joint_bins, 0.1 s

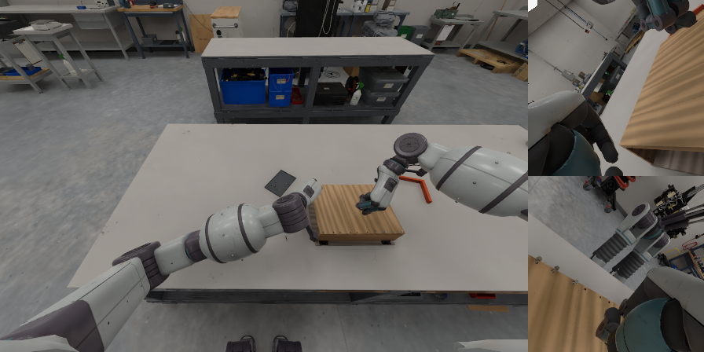R joints 62 69 -57 102 115 -89 -138, 514 -349 132, 15 38 -91, -91 41 1, 0, tips 47 79 127, 30 52 80, 8 50 81. L joints 50 20 -68 119 -8 -71 29, 570 -157 114, 46 4 -89, -66 68 -31, 0, tips 24 -44 133, 27 -73 136, 9 -54 93. Torso joints 506. Base. Head 0 50. Camera 175 0 711, 64 0 -77, 0 -100 0

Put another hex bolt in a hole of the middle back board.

128 128 128 128 128 128 128 0 128 128 128 128 128 128 128 128 128 128 127 134 122 135 126 133 0 128 128 128 128 128 128 128 128 128 128 128 128 128 128 128
